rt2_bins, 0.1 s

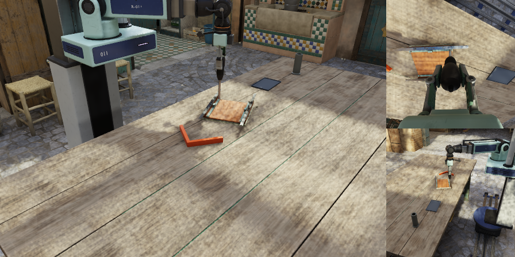R 484 278 181, -1 1 -100, -41 91 1, 37. Base. Camera 1292 -750 610, -60 63 -50, 73 68 0

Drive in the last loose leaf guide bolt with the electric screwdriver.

0 129 127 130 132 128 128 255 128 128 128
